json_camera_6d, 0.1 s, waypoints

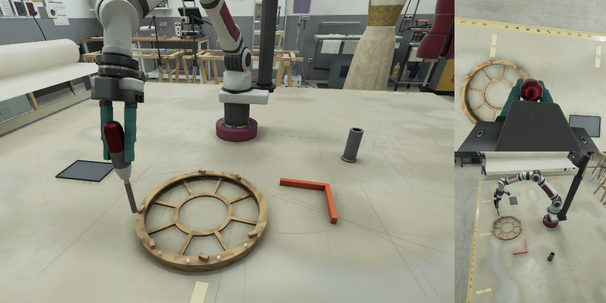R -204 5 445, -6 99 15, -98 -8 16, 32. Camera 418, -1 -87 -49
{"arm": {"position": [-0.204, 0.005, 0.445], "rotation": [-0.174, 0.135, -0.976, -0.983, -0.080, 0.164], "gripper": 0.032}}

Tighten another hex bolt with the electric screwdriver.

{"arm": {"position": [-0.204, 0.005, 0.445], "rotation": [-0.174, 0.135, -0.975, -0.983, -0.079, 0.165], "gripper": 0.000}}
